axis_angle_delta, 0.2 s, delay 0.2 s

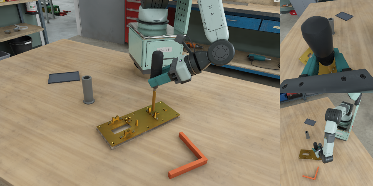R 150 394 178, 71 -46 -53, -53 -85 2, 41. Camera 400 960 506, -28 -80 -53, -95 31 4

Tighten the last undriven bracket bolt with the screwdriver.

position: -0.2 -0.2 -0.7; rotation: -0.78 -0.63 -0.03 0.1; gripper: 0.1
